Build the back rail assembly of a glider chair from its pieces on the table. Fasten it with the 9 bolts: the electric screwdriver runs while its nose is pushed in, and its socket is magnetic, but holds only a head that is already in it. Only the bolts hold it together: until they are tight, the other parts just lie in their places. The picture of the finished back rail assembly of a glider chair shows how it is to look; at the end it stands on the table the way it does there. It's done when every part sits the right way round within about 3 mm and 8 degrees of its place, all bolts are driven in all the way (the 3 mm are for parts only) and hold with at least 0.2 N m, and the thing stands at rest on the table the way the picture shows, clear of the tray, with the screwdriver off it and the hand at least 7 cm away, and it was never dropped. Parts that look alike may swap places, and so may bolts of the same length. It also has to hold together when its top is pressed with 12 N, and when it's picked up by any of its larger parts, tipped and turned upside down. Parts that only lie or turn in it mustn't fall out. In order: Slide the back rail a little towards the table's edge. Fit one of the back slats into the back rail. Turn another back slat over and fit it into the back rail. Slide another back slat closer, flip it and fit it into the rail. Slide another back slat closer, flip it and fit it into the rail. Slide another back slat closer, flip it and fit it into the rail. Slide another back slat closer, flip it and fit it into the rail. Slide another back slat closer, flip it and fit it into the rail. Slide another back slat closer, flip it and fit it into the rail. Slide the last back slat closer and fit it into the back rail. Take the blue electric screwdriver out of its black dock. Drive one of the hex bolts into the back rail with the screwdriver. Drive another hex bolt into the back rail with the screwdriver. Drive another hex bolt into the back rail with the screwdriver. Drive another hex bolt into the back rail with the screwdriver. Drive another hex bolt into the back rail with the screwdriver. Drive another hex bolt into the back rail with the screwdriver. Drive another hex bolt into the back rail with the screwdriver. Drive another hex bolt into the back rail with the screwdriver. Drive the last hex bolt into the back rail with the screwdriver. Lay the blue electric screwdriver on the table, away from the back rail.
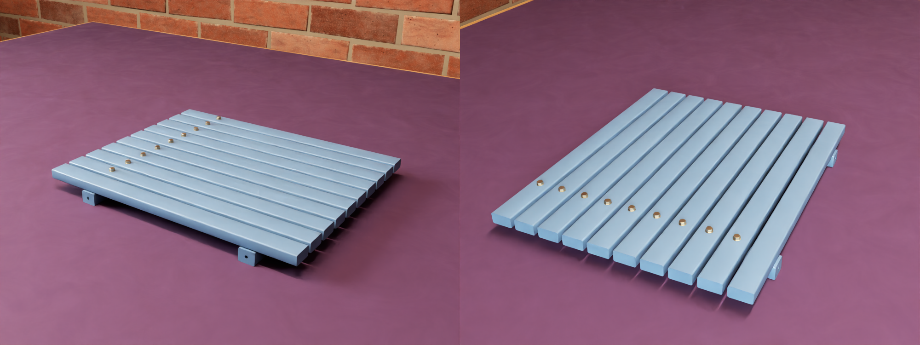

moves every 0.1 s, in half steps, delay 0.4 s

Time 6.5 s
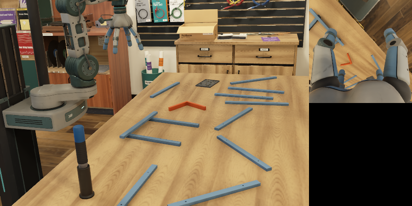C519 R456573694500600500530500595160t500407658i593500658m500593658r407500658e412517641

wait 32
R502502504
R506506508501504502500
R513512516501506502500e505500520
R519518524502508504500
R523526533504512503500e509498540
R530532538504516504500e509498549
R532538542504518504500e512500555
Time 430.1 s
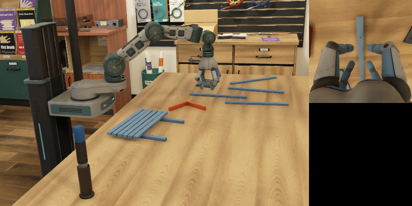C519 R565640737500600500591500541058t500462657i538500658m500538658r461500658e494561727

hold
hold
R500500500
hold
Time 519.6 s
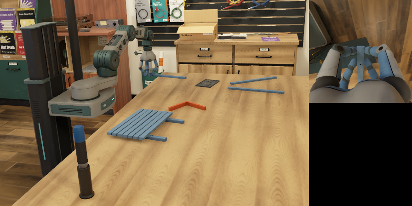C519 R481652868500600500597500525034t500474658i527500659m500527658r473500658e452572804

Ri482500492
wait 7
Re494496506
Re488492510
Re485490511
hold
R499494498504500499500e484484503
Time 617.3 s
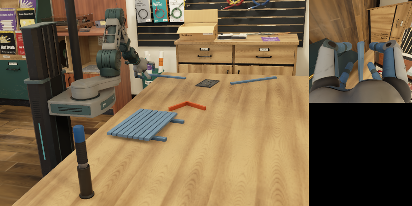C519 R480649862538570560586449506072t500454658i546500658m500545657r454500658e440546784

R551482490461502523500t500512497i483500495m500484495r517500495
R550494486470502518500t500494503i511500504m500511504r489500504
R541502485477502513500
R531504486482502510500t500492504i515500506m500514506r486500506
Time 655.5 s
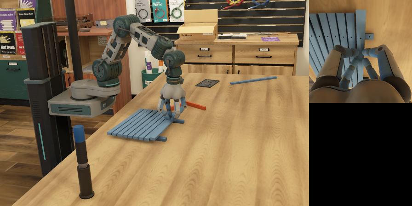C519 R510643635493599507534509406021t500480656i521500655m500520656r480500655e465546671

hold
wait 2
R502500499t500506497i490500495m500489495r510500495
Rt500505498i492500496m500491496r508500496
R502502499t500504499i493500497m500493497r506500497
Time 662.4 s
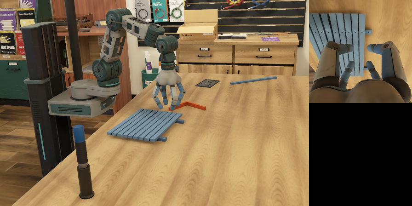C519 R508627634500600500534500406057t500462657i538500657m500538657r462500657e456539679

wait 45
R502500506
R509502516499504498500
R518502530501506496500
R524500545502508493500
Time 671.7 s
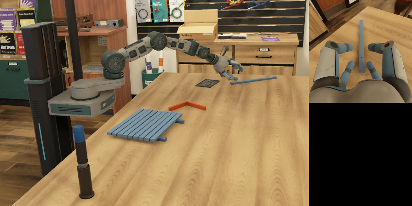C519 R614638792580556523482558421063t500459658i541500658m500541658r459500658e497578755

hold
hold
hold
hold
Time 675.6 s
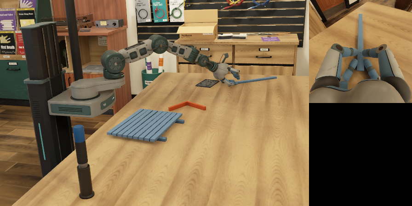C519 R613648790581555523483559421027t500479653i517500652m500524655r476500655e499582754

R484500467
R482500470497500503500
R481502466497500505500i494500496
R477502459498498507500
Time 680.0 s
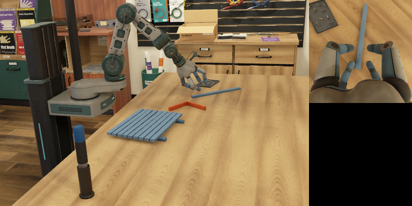C519 R552637737556580522491532406058t500462658i538500657m500539657r461500657e462536721

R512500505465442501500
R514500504465442501500
R512500505467442502500
R512500505468440504500
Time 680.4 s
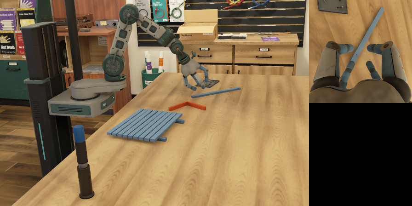C519 R554637738548586519528505404058t500462658i538500657m500539657r461500657e465537721

R514500504470440503500
R513502507472438505500
R512502505472438505500
R514502504474438504500
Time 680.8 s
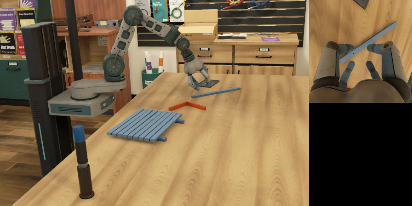C519 R556637739539591516566484426058t500462658i538500657m500539657r461500657e470539722

R513500507476438505500
R512500505477436507500
R512500505477436507500
R514502504480436508500
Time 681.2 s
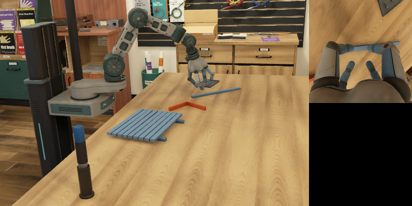C519 R559637740530595512591475467058t500462658i538500657m500539657r461500657e475542722

R514502506482436508500
R514502504484434509500
R512502505487434511500
R512502505488436510500
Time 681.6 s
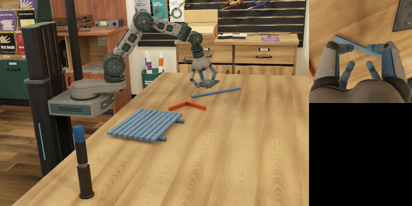C519 R561637741520598508596479516058t500462658i538500657m500539657r461500657e481547724

R513502507490442509500
R510502505492448509500
R508502504494456508500
R507502502495464506500
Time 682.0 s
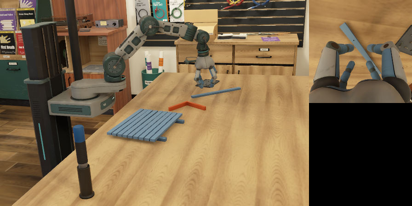C519 R564638742510599505578489561058t500462658i538500657m500539657r461500657e488553726

R505504503497474503500
R504508501497480503500
R503510501499486503500
R501512502499494503500
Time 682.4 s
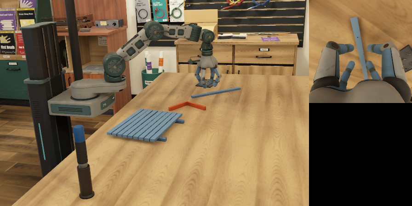C519 R565638743502600502552497585058t500462658i538500657m500539657r461500657e494560728

R502510499
R502508499500500500500
hold
R499502498
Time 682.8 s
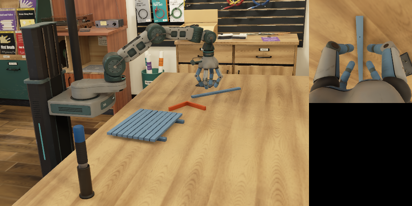C519 R566640743500600500540500592058t500462658i538500657m500539657r461500657e496564729

hold
hold
hold
hold
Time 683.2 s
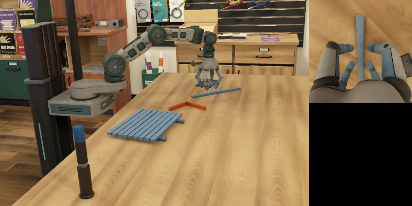C519 R566641743500600500540500592058t500462658i538500657m500539657r461500657e497565729

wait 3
R502494499
R504488501500498500500
R504492501
R503502501
R502508499
R500506500
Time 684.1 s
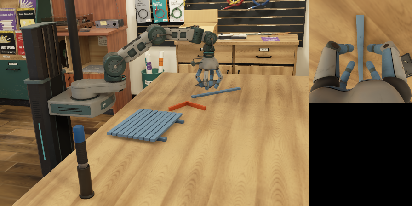C519 R567641743500600500540500592058t500462658i538500657m500539657r461500657e497565729

R500504500
hold
hold
hold
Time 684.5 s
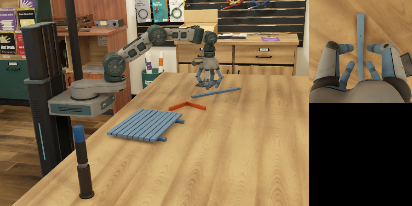C519 R567641743500600500539500592058t500462658i538500657m500539657r461500657e497566729

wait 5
R500506500
R500514500
R500524500
R501530502
R501528502
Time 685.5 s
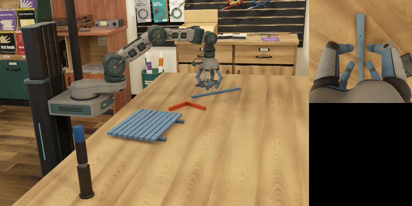C519 R567641743500600500539500592058t500462658i538500657m500539657r461500657e497566729

R502522499
R499518498
R499514498
R500510500
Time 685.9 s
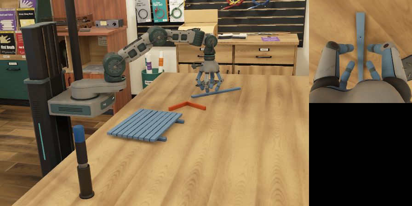C519 R567646743499600500539500592058t500462658i538500657m500539657r461500657e498567729

R500506500
hold
R500502500
hold
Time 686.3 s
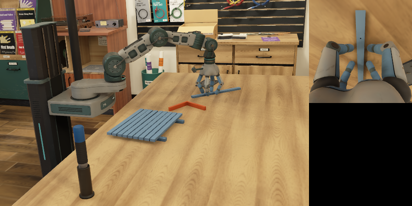C519 R567650743500600500539500592058t500462658i538500657m500539657r461500657e499569729

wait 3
R500500500
R500496500
R500494500
hold
hold
Rt500505500i495500500m500495500r505500500
hold
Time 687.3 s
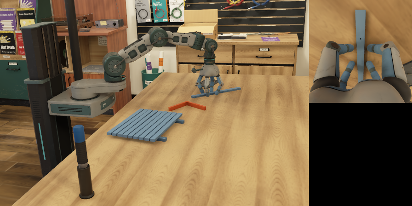C519 R567651743500600500539500592058t500462658i538500657m500539657r461500657e499569729

Rt500505500m500495500
Rt500505500i495500500m500495500r504500500
Rt500505500i496500500m500495500r504500500
Rt500505500i495500500m500495500r504500500
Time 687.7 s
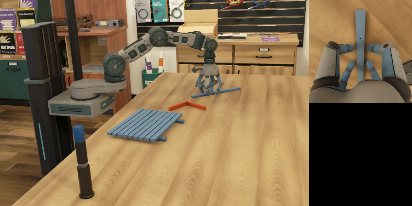C519 R567650743500600500539500592054t500464658i537500657m500537657r463500657e499569729

Rt500505500i495500500m500495500r504500500
Rt500505500i496500500m500495500r504500500
Rt500505500i495500500m500495500r504500500
Rt500505500i495500500m500495500r504500500
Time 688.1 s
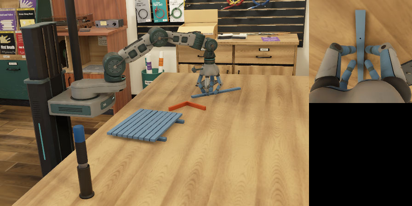C519 R567650743500600500539500592042t500470658i531500657m500531657r468500657e499569729

Rt500500499m500499500r504500500
Rt500499499i501500500r504500500
Rm500500499r504500500
Rt500503499i495500498m500495498r503500499
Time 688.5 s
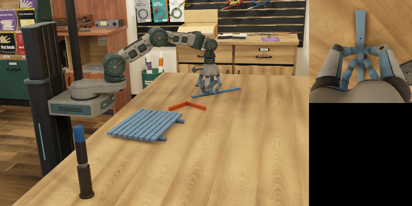C519 R567650743500600500539500592032t500475658i526500657m500526658r472500657e499569729

Rt500507498i490500496m500490496r507500497
hold
Ri492500497m500492497
Ri495500498r506500497
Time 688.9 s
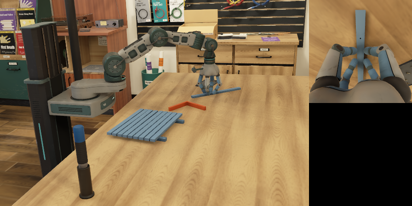C519 R567650743500600500539500592033t500474657i526500658m500526658r475500658e499569729

Ri495500498m500495498
Rt500503499i494500498m500494498r505500498
Rt500504498i493500497m500493497r506500497
Rt500505498i492500497m500492497r507500497
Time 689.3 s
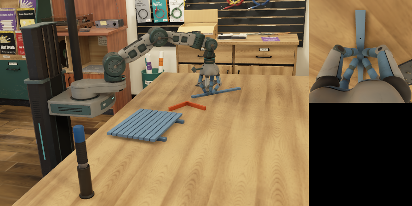C519 R567650744500600500539500592023t500479656i520500656m500520656r479500656e499569729

Rt500506498i491500496m500491496r508500496
Rt500506497i489500495m500489495r510500495
Rt500507497i488500495m500488495r511500495
Rt500508496i487500494m500487494r512500494
Ri486500493m500486493r513500494
Rt500509496
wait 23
R500502500
R500498500
R499490498
R499478498
R499468498
R500458500
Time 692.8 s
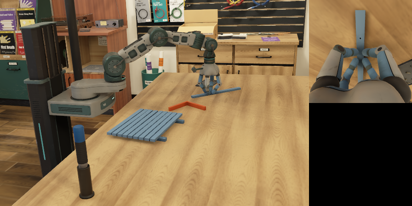C519 R567649744500600500539500592022t500479656i520500656m500520656r479500655e499569729

R498456494500504500500
R491462478500512500500
R483474459500524500500
R473486439500536500500
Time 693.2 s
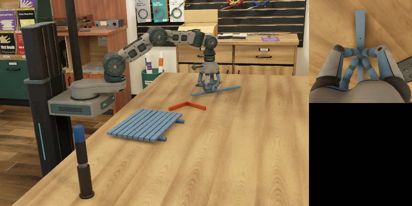C519 R567646743500600500539500592022t500479656i520500656m500520656r479500656e498567729

R467496427500546500500
R462498413500554500500
R461498409500556500500
R459500408500556500500
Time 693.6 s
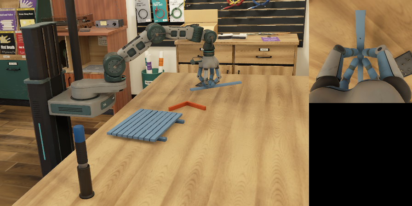C519 R566638739500600500547500588022t500479656i520500656m500520656r479500656e495562727

R459500408500556500500
R458500406501556502500
R457500404501556502500
R460500406500556500500
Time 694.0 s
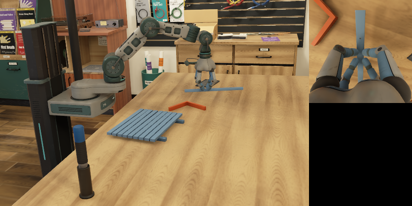C519 R558638722500600500576500565022t500479656i520500656m500520656r479500656e488553717

R461498408500556500500
R461498408500556500500
R460500406499558503500
R460498406499558503500
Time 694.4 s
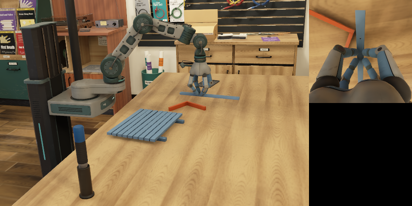C519 R549638702500600500596500529022t500479656i520500656m500520656r479500656e482547707

R460500406500556500500
R460498406500556500500
R460498406500556500500
R461500408498556501500
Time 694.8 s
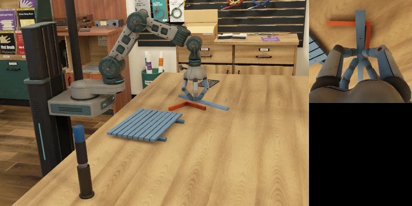C519 R541638682500600500599500487022t500479656i520500656m500520656r479500656e476545699

R459500408498556501500
R462498411500554500500
R465498417500550500500
R468500426498544501500
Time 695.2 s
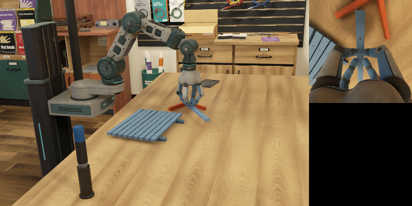C519 R532638663500600500585500448022t500479656i520500656m500520656r479500656e472544690

R473502439498538501500
R479500452497530499500
R484502463499522498500
R490508476500514500500
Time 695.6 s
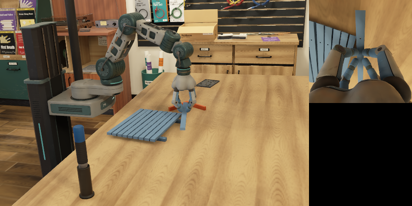C519 R524638644500600500558500419022t500479656i520500656m500520656r479500656e470545681

R493512483500508500500
R496512493
R497510499500502500500
R502508499
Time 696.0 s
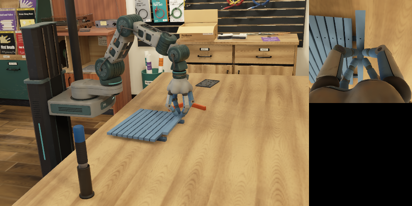C519 R520638633500600500538500408022t500479656i520500656m500520656r479500656e468546676

R502504499
hold
hold
R500500500
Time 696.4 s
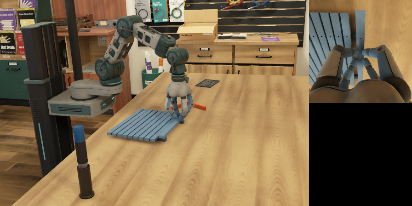C519 R519641631500600500534500406022t500479656i520500656m500520656r479500656e468547674

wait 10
R496500501501500502500
R494502502504500505500
R494502502506500506500
R494504502506502506500
R492502502504500505500
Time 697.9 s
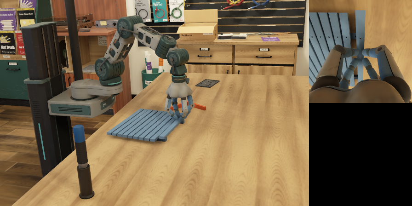C519 R519641631500600500534500406022t500479656i520500656m500520656r479500656e469547674

R492502502504500505500
R494502502506500505500
R496502501506500505500
R498504501
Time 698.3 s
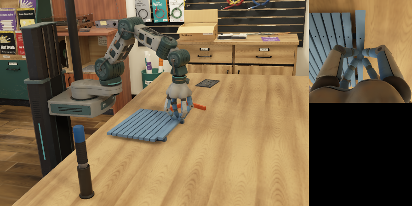C519 R518642631496600504533505406022t500479656i520500656m500520656r479500656e470549672

R498506501501500502500
R498506501
R500504500
hold
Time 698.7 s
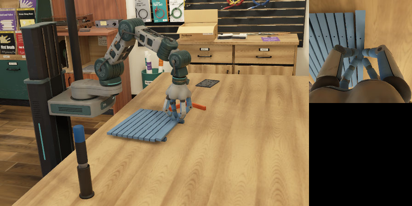C519 R516642632493599507533509406022t500479656i520500656m500520656r479500656e470550671

R500500500
hold
hold
hold
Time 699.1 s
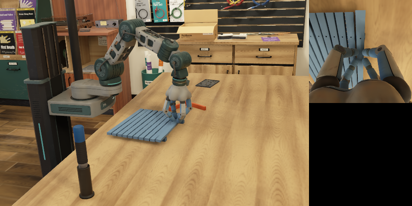C519 R516644632492599507533510406022t500479656i520500656m500520656r479500656e471551670

Rt500508497i487500494m500487494r512500495
R500500500t500506497i489500495m500490495r509500495
R501502502t500505498i491500496m500491496r508500496
Rt500504498i493500497m500493497r506500497
R500502500m500494497
Rt500503499i494500498r505500498
Ri495500498m500495498r504500498
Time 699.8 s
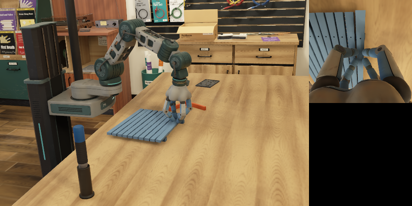C519 R516644632492599507533510406022t500479656i520500656m500520656r479500656e471551670

R500500500t500502499
hold
Ri496500498m500496498r503500499
hold
hold
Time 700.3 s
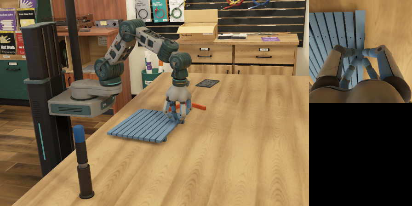C519 R516644632492599507533510406022t500479656i520500656m500520656r479500656e471551670

hold
hold
hold
R498500501
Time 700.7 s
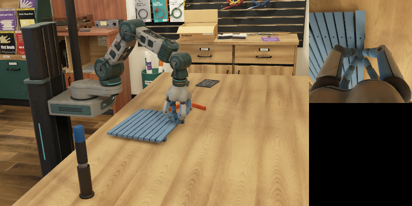C519 R516644632492599507533510406022t500479656i520500656m500520656r479500656e471551670

hold
hold
R500498500
hold
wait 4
